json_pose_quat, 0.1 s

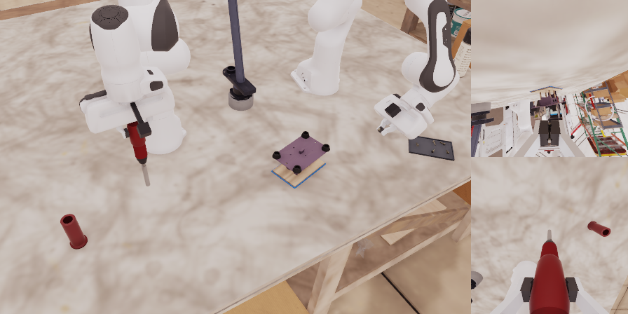R 366 -499 1100, 0 -1 -100, 0 -100 1, 37. L 466 285 849, -7 -79 -61, 96 -22 17, 3. Camera 1108 -634 1705, -63 34 -70, 48 88 0
{"right": {"position": [0.366, -0.499, 1.100], "rotation": [0.004, 1.000, -0.002, 0.002], "gripper": 0.037}, "left": {"position": [0.466, 0.285, 0.849], "rotation": [0.331, 0.723, 0.530, -0.294], "gripper": 0.003}}

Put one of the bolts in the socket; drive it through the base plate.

{"right": {"position": [0.370, -0.448, 1.102], "rotation": [0.000, 1.000, 0.000, 0.002], "gripper": 0.027}, "left": {"position": [0.454, 0.260, 0.854], "rotation": [0.368, 0.678, 0.532, -0.349], "gripper": 0.000}}
